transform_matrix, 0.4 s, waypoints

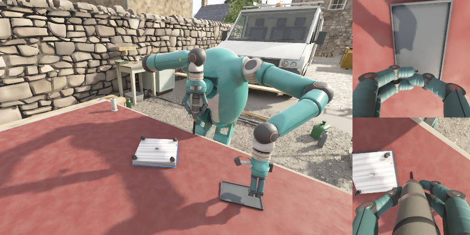R 410 109 996, 0 3 -100, -54 84 3, 24, tips 0 -21 145, 12 21 147, -12 19 146. L 503 433 793, 13 7 -99, -94 -31 -15, 0, tips 0 5 129, 12 -3 130, -12 -2 130. Base. Camera 1048 486 1312, -72 -55 -43, -61 79 2
right matrix: -0.843 -0.538 -0.004 0.410 -0.538 0.843 0.028 0.109 -0.011 0.026 -1.000 0.996; gripper: 0.024; thumb: 0.000 -0.021 0.145; index: 0.012 0.021 0.147; middle: -0.012 0.019 0.146
left matrix: 0.321 -0.938 0.133 0.503 -0.947 -0.314 0.069 0.433 -0.023 -0.148 -0.989 0.793; gripper: 0.000; thumb: 0.000 0.005 0.129; index: 0.012 -0.003 0.130; middle: -0.012 -0.002 0.130
base: 0.000 0.000 0.000

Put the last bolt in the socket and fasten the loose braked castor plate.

right matrix: -0.843 -0.538 -0.004 0.410 -0.538 0.843 0.028 0.109 -0.012 0.026 -1.000 0.997; gripper: 0.009; thumb: 0.000 0.001 0.136; index: 0.012 0.001 0.139; middle: -0.012 0.005 0.142
left matrix: 0.529 -0.794 0.300 0.474 -0.743 -0.604 -0.287 0.352 0.410 -0.071 -0.909 0.807; thumb: 0.000 0.000 0.125; index: 0.012 0.001 0.128; middle: -0.012 0.002 0.128
